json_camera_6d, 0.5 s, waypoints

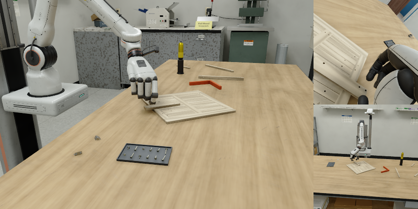R -35 -6 1098, 2 95 32, 37 29 -88, 22, tips 24 36 154, 24 97 156, 9 62 105, -14 57 94, -30 56 84. Base. Camera 1167, -1 -94 -34
{"arm": {"position": [-0.035, -0.006, 1.098], "rotation": [0.931, -0.137, 0.340, 0.365, 0.290, -0.885], "gripper": 0.022, "thumb": [0.024, 0.036, 0.154], "index": [0.024, 0.097, 0.156], "middle": [0.009, 0.062, 0.105], "ring": [-0.014, 0.057, 0.094], "little": [-0.030, 0.056, 0.084]}, "base": [0.000, 0.000, 0.000]}

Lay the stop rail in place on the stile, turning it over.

{"arm": {"position": [-0.036, -0.021, 1.093], "rotation": [0.930, -0.135, 0.341, 0.366, 0.292, -0.884], "gripper": 0.023, "thumb": [0.024, 0.036, 0.154], "index": [0.024, 0.097, 0.156], "middle": [0.009, 0.062, 0.105], "ring": [-0.014, 0.057, 0.094], "little": [-0.030, 0.055, 0.084]}, "base": [0.000, 0.000, 0.000]}
